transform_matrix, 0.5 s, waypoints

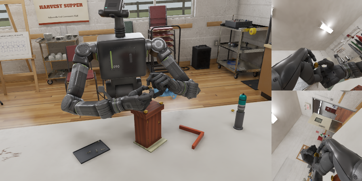R 521 85 305, -36 85 38, 92 39 1, 6, tips 18 32 106, 18 61 107, 6 45 62, -10 43 56, -22 42 51. L 528 70 302, 34 -90 -27, -9 25 -96, 16, tips 18 -25 107, 17 -68 108, 6 -44 74, -10 -41 66, -21 -39 59. Base. Camera 1331 -71 654, -91 10 -40, 13 99 -5
right matrix: 0.138 0.922 -0.361 0.521 -0.350 0.387 0.853 0.085 0.927 0.009 0.376 0.305; gripper: 0.006; thumb: 0.018 0.032 0.106; index: 0.018 0.061 0.107; middle: 0.006 0.045 0.062; ring: -0.010 0.043 0.056; little: -0.022 0.042 0.051
left matrix: -0.937 -0.089 0.338 0.528 -0.350 0.250 -0.903 0.070 -0.004 -0.964 -0.266 0.302; gripper: 0.016; thumb: 0.018 -0.025 0.107; index: 0.017 -0.068 0.108; middle: 0.006 -0.044 0.074; ring: -0.010 -0.041 0.066; little: -0.021 -0.039 0.059
base: 0.000 0.000 0.000

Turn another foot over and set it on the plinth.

right matrix: 0.087 0.912 -0.401 0.524 -0.293 0.408 0.865 0.065 0.952 0.042 0.302 0.294; gripper: 0.000; thumb: 0.018 0.037 0.104; index: 0.019 0.058 0.105; middle: 0.007 0.044 0.063; little: -0.021 0.041 0.052
left matrix: -0.937 -0.090 0.338 0.516 -0.350 0.251 -0.903 0.104 -0.004 -0.964 -0.266 0.309; thumb: 0.018 -0.026 0.107; index: 0.018 -0.068 0.108; middle: 0.006 -0.044 0.073; little: -0.022 -0.040 0.059
